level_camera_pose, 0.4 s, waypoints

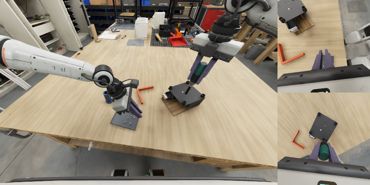R 252 269 324, 0 100 1, 67 1 -74, 30. L 2 420 233, 46 89 -5, -3 -4 -100, 12. Base. Head 0 48. Camera 507, 0 74 67, 100 0 0
R563567331500600501567501426030 L501605308546589495497496400012 B500500500 E500500

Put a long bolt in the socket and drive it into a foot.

R559562316500600500567500425000 L480612306503600500502500400012
